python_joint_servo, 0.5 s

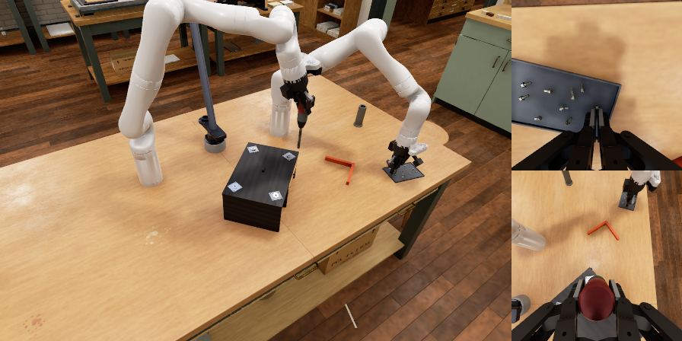R joints 44 26 -7 67 -12 70 -137, 392 157 366, 0 39 -92, 100 0 0, 36. L joints -20 51 8 81 -8 48 33, 572 563 28, 0 0 -100, -3 -100 0, 2. Camera 1112 -519 932, -62 42 -66, 54 84 2
right.servo_j([0.764, 0.445, -0.122, 1.178, -0.211, 1.216, -2.396])
right.gripper.move(0.036)
left.servo_j([-0.354, 0.898, 0.138, 1.413, -0.147, 0.840, 0.573])
left.gripper.move(0.002)

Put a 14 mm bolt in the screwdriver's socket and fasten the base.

right.servo_j([0.764, 0.445, -0.122, 1.176, -0.211, 1.218, -2.396])
right.gripper.move(0.026)
left.servo_j([-0.354, 0.902, 0.137, 1.417, -0.148, 0.832, 0.573])
left.gripper.move(0.000)
